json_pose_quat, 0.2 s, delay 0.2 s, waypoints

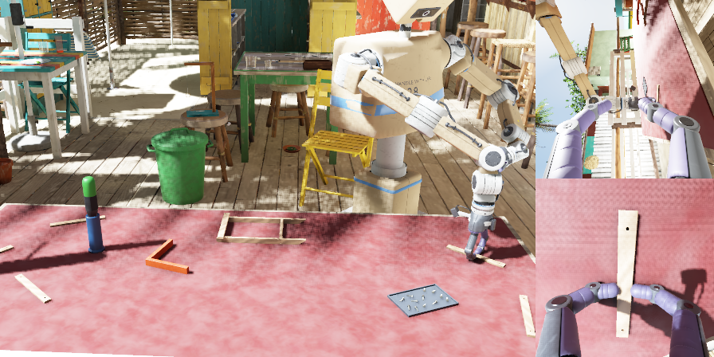R 477 -221 -2, 0 0 -100, -9 100 0, 13, tips 0 -15 129, 0 15 129. L 319 80 155, 0 -100 0, 0 0 -100, 36, tips 0 27 146, 0 -25 147. Base. Camera 1135 -1656 828, -68 63 -37, 68 73 0
{"right": {"position": [0.477, -0.221, -0.002], "rotation": [0.001, -0.044, 0.999, -0.001], "gripper": 0.013, "thumb": [0.000, -0.015, 0.129], "index": [0.000, 0.015, 0.129]}, "left": {"position": [0.319, 0.080, 0.155], "rotation": [0.001, 0.001, 0.708, -0.706], "gripper": 0.036, "thumb": [0.000, 0.027, 0.146], "index": [0.000, -0.025, 0.147]}, "base": [0.000, 0.000, 0.000]}

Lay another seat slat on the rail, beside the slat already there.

{"right": {"position": [0.473, -0.219, 0.050], "rotation": [-0.001, -0.040, 0.999, -0.002], "gripper": 0.000, "thumb": [0.000, -0.003, 0.122], "index": [0.000, -0.003, 0.119]}, "left": {"position": [0.320, 0.019, 0.155], "rotation": [-0.001, -0.001, 0.707, -0.708], "thumb": [0.000, 0.027, 0.147], "index": [0.000, -0.026, 0.147]}}
